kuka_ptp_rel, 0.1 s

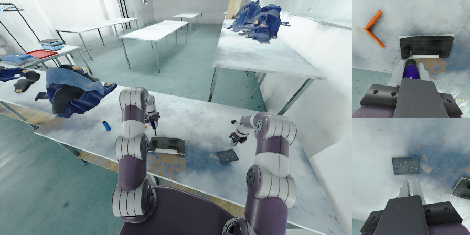R joints 3 58 -5 84 0 43 139, 555 -214 200, 0 0 -100, -62 79 0, 13. L joints 21 51 -6 90 0 46 -20, 511 357 245, 0 0 -100, 1 -100 0, 37. Torso joints 783. Base. Camera 22 26 901, 67 21 -71, 31 -95 0

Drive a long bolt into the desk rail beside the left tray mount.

R: PTP_REL {A1 -0.12, A2 0.46, A3 1.22, A4 -0.78, A5 0.00, A6 -0.89, A7 0.12}
L: PTP_REL {A1 0.11, A2 0.95, A3 -0.19, A4 0.37, A5 0.02, A6 -1.14, A7 -0.12}
L: GRIP(0.0)
SET_torso({t1 3.3})
